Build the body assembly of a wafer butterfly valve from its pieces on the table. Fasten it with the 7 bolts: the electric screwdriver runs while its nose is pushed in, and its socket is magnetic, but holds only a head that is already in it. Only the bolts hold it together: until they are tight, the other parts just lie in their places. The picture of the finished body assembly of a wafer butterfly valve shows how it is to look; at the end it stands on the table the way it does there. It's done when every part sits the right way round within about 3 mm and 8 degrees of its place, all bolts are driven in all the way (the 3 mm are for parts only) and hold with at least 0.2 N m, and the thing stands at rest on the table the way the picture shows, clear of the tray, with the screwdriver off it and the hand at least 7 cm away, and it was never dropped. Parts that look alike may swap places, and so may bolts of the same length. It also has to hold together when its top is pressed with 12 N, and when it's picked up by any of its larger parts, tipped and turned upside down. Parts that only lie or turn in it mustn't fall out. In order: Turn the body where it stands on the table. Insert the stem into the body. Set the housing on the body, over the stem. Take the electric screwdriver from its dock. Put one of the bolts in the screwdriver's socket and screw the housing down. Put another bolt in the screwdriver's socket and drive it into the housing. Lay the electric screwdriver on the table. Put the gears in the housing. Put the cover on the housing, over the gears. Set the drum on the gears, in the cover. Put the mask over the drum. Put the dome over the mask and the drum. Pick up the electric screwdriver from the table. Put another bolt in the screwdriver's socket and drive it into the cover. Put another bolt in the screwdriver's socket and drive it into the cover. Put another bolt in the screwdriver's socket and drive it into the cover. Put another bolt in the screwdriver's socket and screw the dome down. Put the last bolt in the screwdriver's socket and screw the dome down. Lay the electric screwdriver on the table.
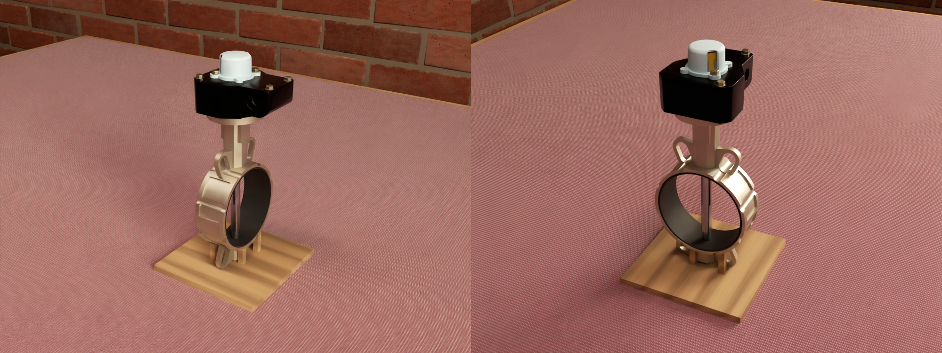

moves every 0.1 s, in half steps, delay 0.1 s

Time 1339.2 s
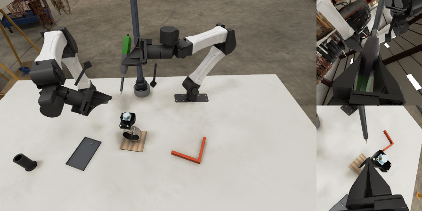C549 R453613366580560507555432451000 L462589389401490489514433427030

R527498435455464506500 L497392402535474519500
R528506437456462508500 L499402401538474517500
R528512441456460508500 L503414400541474518500
R525518445457460510500 L510420403541474518500
R525524452457458510500 L515422407542474519500
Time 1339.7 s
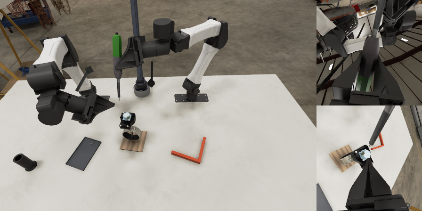C549 R458611355579562505561424477000 L461581372404495474525450417030

R524528458457458510500 L519424412541472522500
R524534462460458510500 L522426417541472522500
R524538470461456509500 L527426421540472525500
R524546481468458510500 L532430425539472526500
R521552492475462508500 L536434427537472527500
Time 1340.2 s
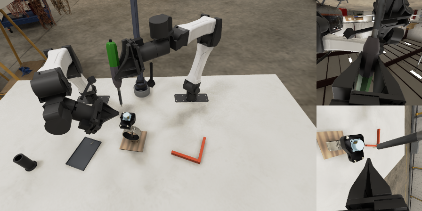C549 R463614345576565506564424513000 L463579355410505457541478412030

R514546501478470506500 L534440433534474526500
R508532505479480503500 L531446439531476528500
R501526506 L522460447523480526500
R497526507 L513476455513484525500
R497512507487494501500 L511470475501490525500
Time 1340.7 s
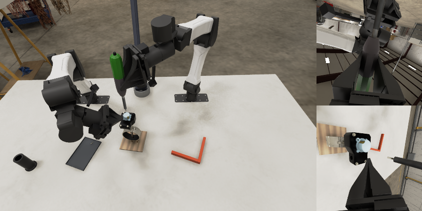C549 R466620345573567511563427527000 L468580344416511446554501416030

R499494505 L513456495489494525500
R499490503489498497500 L513454502
R500494500496500498500 L512450504
R500496500499500498500 L511432507
R500496500 L510416506
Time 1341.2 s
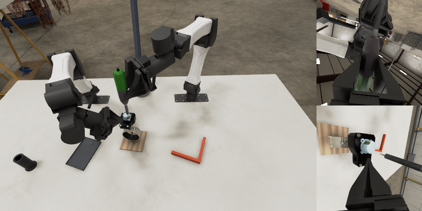C549 R465623346573567511563427529000 L469589342418517445557510419030

L506412506474500523500
R501494502499500498500 L499414505475502520500
hold
L499420505478502518500
hold
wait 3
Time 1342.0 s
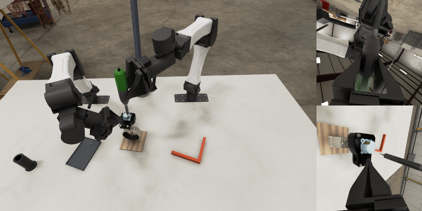C549 R465623346573567511563427528000 L469589342418515445557510418030

hold
hold
hold
hold
hold
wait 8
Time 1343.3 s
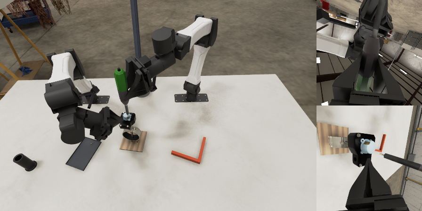C549 R465623346573567511563427528000 L469589342418515445557510418030

hold
hold
hold
hold
hold
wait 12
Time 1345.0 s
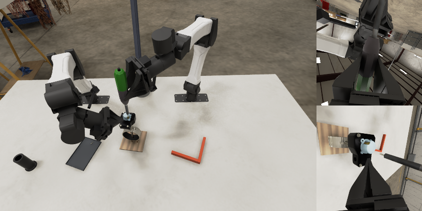C549 R465623346573567511563427528000 L469589342418515445557510418030

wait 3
R503496501
R504502500497498495500 L499420503
R506506499496496493500 L503420501476500519500
R506512499 L505420501473498521500
R504512500497496495500 L507422503471496522500
R504508500497496495500 L502428508474498523500
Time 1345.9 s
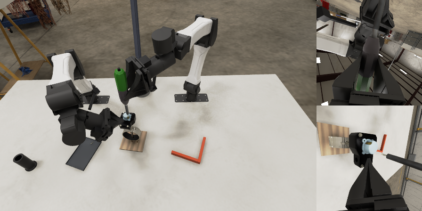C549 R465625345572568512563428529000 L469589342418515444557510419030

R503504501 L498434513476500522500
R503506501498496497500 L500434512
R500510500499496498500 L501432509
R497514499498496501500 L501430509
R496520498499498503500 L500426507
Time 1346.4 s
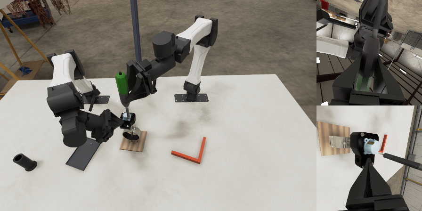C549 R465626345573567512562427529000 L469593342418515444557510419030

R493526497499498505500 L500422507
R491534496499498510500 L500420507476500522500
R487542494498498513500 L499420503476500519500
R486546492499498514500 L500422500
R484548493 L500422500478502518500
